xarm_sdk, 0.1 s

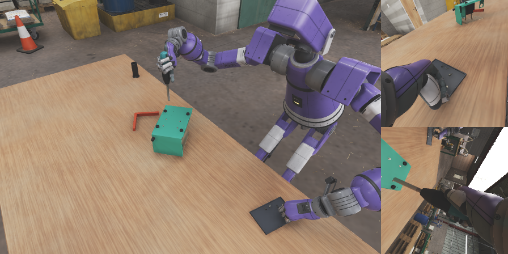R 567 -362 355, 94 -6 -34, 6 100 0, 0, tips 64 96 79, 21 35 81, 5 31 73, -11 24 54. L 425 289 7, -21 -18 -96, -76 64 5, 0, tips 18 -38 106, 19 -52 107, 6 -44 69, -10 -41 61. Base. Camera 1009 461 845, -46 -61 -65, -79 61 0
right.set_servo_cartesian([567.0, -362.0, 355.1, -179.6, 70.1, 176.7])
right.set_gripper_position(0)
right.move_thumb(64.4, 96.0, 78.7)
right.move_index(20.9, 34.8, 80.6)
right.move_middle(5.0, 30.8, 73.4)
right.move_ring(-11.2, 24.0, 54.1)
left.set_servo_cartesian([425.2, 288.9, 7.0, 176.9, -15.8, -129.2])
left.set_gripper_position(0)
left.move_thumb(17.6, -38.3, 105.9)
left.move_index(19.2, -51.6, 107.4)
left.move_middle(6.4, -43.7, 69.0)
left.move_ring(-9.9, -40.7, 61.2)
base.move(0.0, 0.0, 0.0)

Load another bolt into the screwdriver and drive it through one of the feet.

right.set_servo_cartesian([566.4, -361.8, 355.8, -179.6, 69.7, 176.7])
right.move_thumb(64.2, 95.5, 79.6)
right.move_index(21.4, 34.5, 74.5)
right.move_middle(5.1, 31.2, 66.8)
right.move_ring(-11.3, 27.2, 50.8)
left.set_servo_cartesian([425.0, 288.8, 9.8, 176.9, -15.9, -129.3])
left.move_thumb(17.7, -39.5, 105.5)
left.move_index(19.2, -50.5, 107.0)
left.move_middle(6.3, -43.3, 69.2)
left.move_ring(-9.9, -41.4, 60.5)
base.move(0.1, 0.0, 0.0)
